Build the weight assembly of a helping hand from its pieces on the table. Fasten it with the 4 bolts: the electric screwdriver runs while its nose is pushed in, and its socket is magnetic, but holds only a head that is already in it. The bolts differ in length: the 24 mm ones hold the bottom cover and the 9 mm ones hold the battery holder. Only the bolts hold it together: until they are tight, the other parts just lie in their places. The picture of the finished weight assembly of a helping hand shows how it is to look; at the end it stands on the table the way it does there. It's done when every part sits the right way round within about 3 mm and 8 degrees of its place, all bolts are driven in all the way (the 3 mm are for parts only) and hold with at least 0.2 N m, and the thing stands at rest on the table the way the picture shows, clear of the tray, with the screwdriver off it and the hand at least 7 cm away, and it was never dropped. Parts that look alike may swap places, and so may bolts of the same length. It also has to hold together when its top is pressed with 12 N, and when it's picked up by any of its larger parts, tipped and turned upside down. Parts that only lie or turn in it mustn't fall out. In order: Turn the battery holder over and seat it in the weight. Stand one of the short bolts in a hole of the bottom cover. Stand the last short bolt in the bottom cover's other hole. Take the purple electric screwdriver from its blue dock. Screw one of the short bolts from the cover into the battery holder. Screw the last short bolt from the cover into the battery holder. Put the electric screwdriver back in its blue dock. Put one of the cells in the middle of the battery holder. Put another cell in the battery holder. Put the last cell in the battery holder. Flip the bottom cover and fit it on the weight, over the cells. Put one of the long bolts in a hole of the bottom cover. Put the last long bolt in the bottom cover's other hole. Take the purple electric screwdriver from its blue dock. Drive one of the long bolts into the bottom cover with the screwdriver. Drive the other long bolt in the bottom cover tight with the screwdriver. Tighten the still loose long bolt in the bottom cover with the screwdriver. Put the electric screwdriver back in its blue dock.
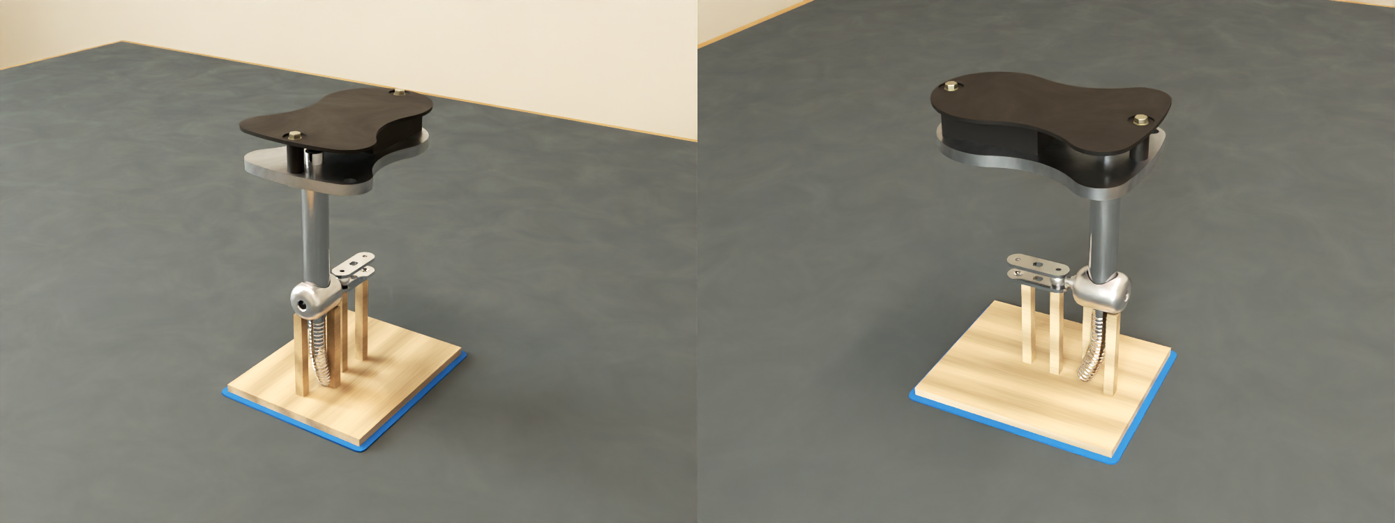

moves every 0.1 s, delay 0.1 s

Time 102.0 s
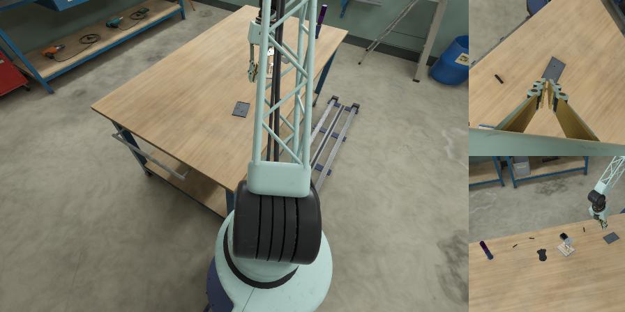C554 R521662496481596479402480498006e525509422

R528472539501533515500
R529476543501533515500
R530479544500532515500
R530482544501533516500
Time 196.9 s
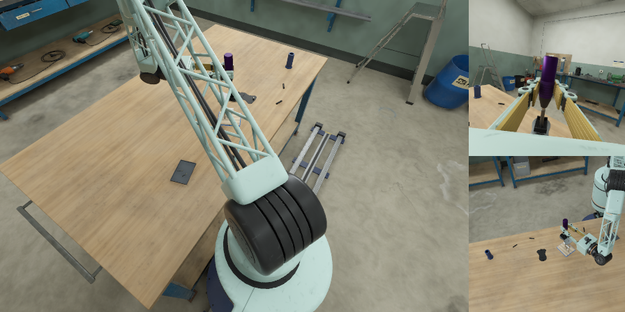C554 R488634461600499497497500400036e435533413

R500503500
hold
R500502500
hold
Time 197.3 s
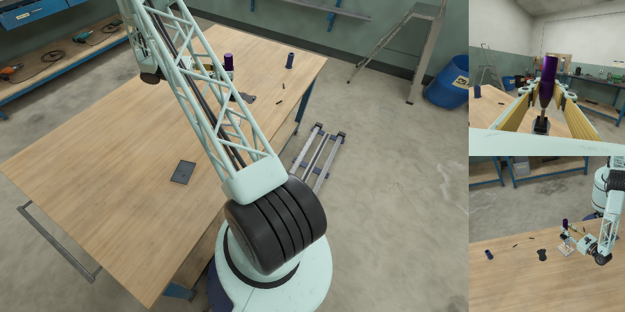C554 R488634461600499497497500400036e435533413

hold
hold
hold
hold
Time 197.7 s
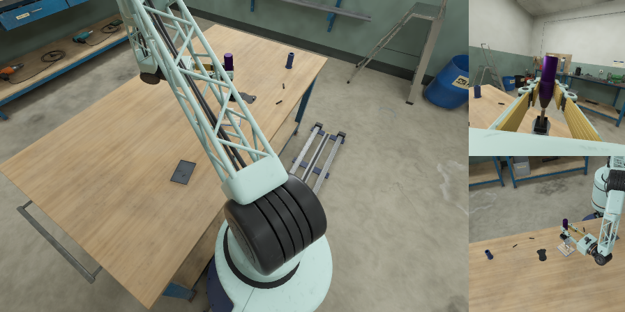C554 R488634461600499497497500400036e435533413

hold
hold
hold
R500502500
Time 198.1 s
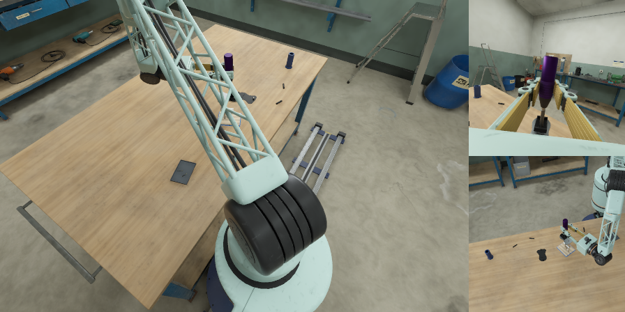C554 R488634461600499497497500400036e435533413

hold
hold
R500503500
R500502500
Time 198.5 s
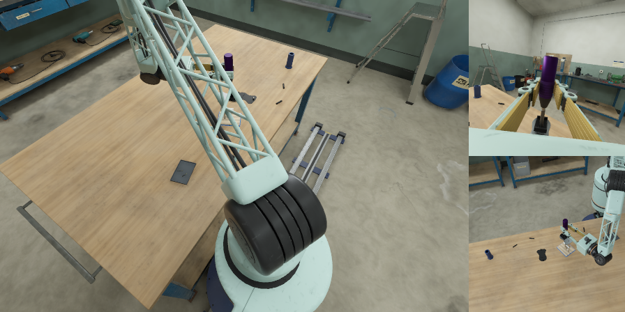C554 R488635461600499497497500400036e434533413

hold
hold
R500503500
hold
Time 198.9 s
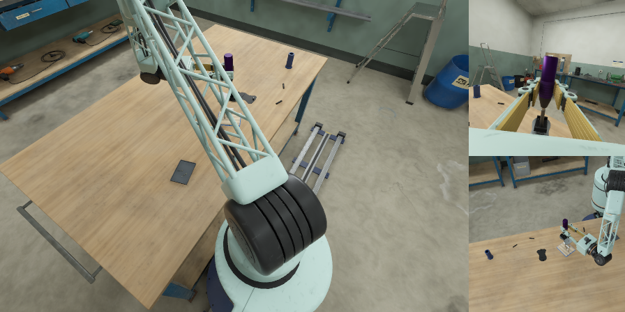C554 R488635461600499497497500400036e435534413

hold
hold
hold
hold
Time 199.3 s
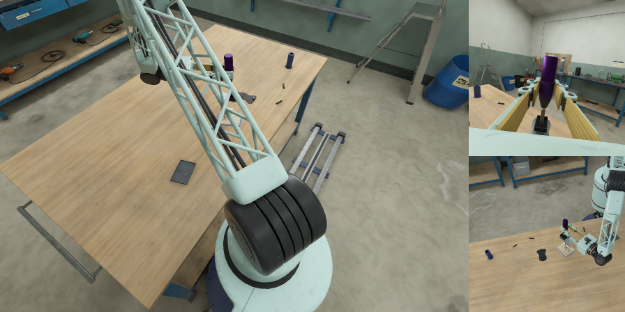C554 R488635461600499497497500400036e434534413

R500503500
hold
hold
hold
hold
hold
hold
hold
hold
R500504500
R500503500
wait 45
R500502500
R500499500
R501495500
R502489501
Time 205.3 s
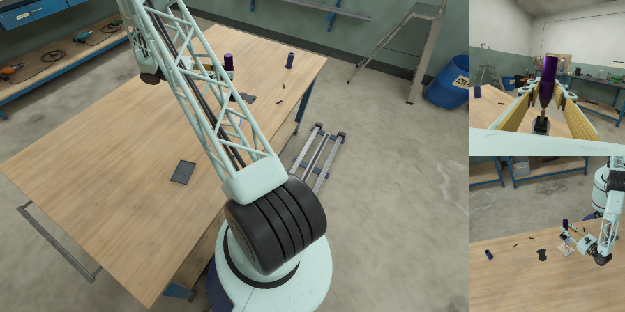C554 R488634461600499497497500400036e435534413

R505482504
R509476509500499500500
R516477518501498499500
R521482526501497499500
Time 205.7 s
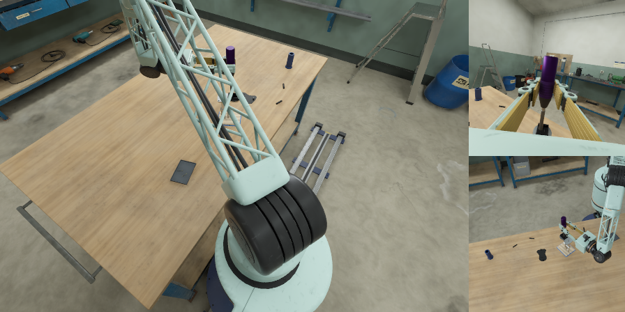C554 R490628463600500497497500400036e437528412

R526494533500496499500
R530505537500495499500
R531516538500494499500
R531523536500494499500
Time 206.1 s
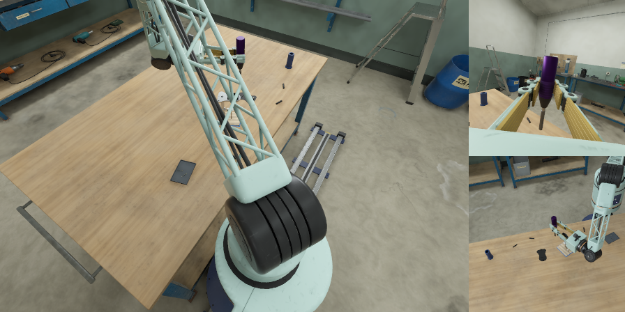C554 R502626478600500501501500400036e446527416

R529529533500494499500
R527535531500494500500
R523540529500494500500
R519542525500493500500
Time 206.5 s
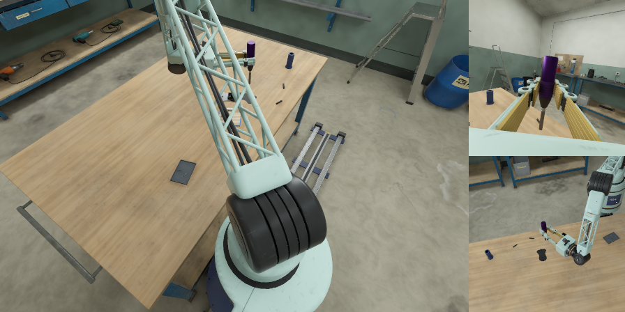C554 R514638491600499505505501400036e454539425

R515543519500493500500
R512541513499494501500
R507536508499495501500
R504527504
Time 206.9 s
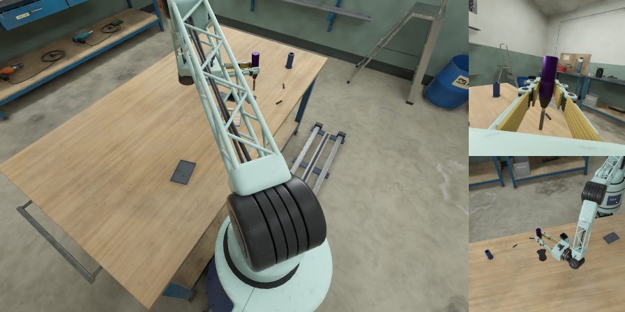C554 R520655499599498512512500401036e457554432

R501514501
hold
R500500499
hold
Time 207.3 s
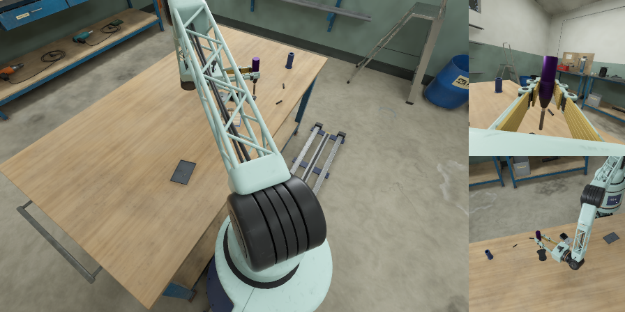C554 R520661500599498514514500401036e457559433

hold
hold
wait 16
R500501500
R500505499
